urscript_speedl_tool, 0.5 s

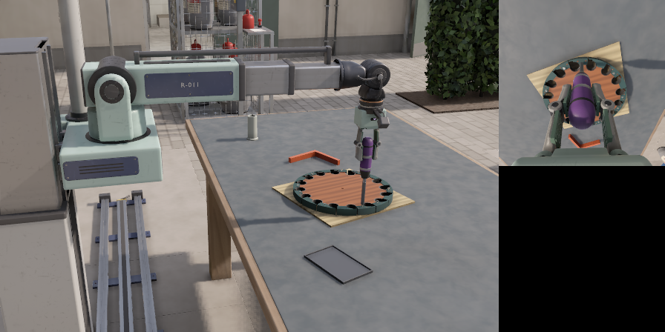R 326 537 1452, -1 100 -1, -98 -1 -22, 32. Base. Camera 728, 0 37 93, 100 1 0

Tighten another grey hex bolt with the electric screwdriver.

speedl(in_tool([-0.001, 0.004, 0.009, 0.02, 0.00, 0.00]), a=5)
rq_move(197)
set_base([0.000, 0.000, 0.000])
